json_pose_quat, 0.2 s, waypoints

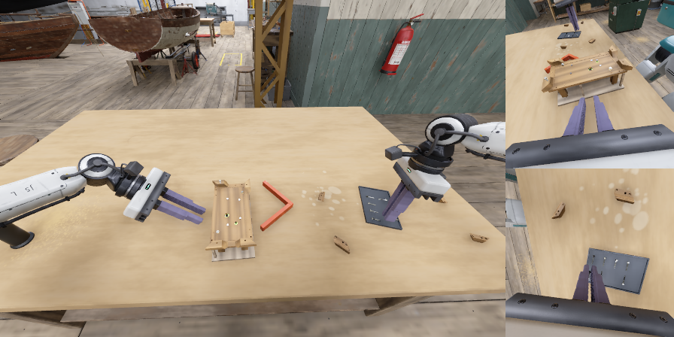R 426 -405 800, -15 6 -99, 95 -27 -16, 6. L 441 141 803, -7 -76 -64, -100 9 0, 20. Base. Camera 153 -3 1250, 73 -2 -68, -3 -100 0
{"right": {"position": [0.426, -0.405, 0.800], "rotation": [0.070, -0.797, -0.598, 0.041], "gripper": 0.006}, "left": {"position": [0.441, 0.141, 0.803], "rotation": [0.312, 0.611, -0.669, 0.285], "gripper": 0.020}, "base": [0.000, 0.000, 0.000]}

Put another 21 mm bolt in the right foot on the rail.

{"right": {"position": [0.421, -0.376, 0.824], "rotation": [0.109, -0.785, -0.609, 0.022], "gripper": 0.000}}
